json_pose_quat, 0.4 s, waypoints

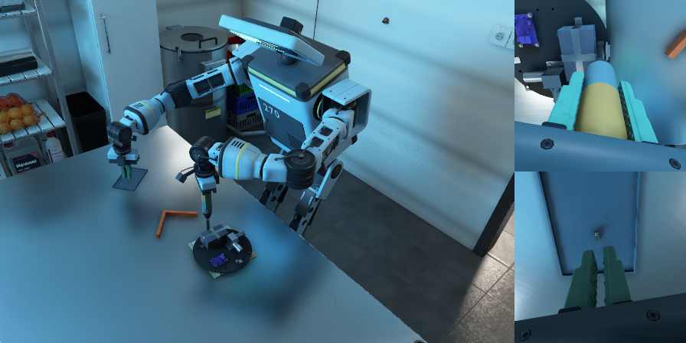R 634 -334 47, 0 0 -100, -76 65 0, 9. L 542 120 171, 1 5 -100, -34 -94 -5, 34. Base. Camera 1127 1029 1113, -53 -60 -60, -77 64 5
{"right": {"position": [0.634, -0.334, 0.047], "rotation": [0.000, -0.416, 0.909, 0.002], "gripper": 0.009}, "left": {"position": [0.542, 0.120, 0.171], "rotation": [0.026, -0.985, 0.170, 0.000], "gripper": 0.034}, "base": [0.000, 0.000, 0.000]}

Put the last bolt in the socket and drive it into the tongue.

{"right": {"position": [0.634, -0.334, 0.044]}, "left": {"position": [0.542, 0.120, 0.168], "rotation": [0.027, -0.985, 0.170, 0.000], "gripper": 0.000}}
